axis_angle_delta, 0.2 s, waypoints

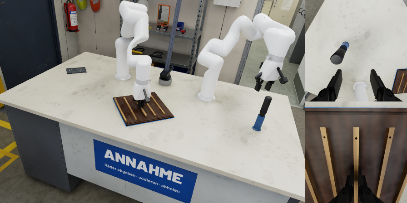R 424 -22 46, 0 0 -100, 68 -73 0, 8. L 313 618 280, 5 -5 -100, 65 -76 7, 62. Camera 1533 415 805, -81 -26 -52, -35 93 7

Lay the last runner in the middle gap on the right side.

right position: 0.0 0.0 0.0; rotation: 0.60 0.79 0.09 0.9; gripper: 0.0
left position: -2.5 5.2 -1.1; rotation: 0.17 0.19 0.97 15.1
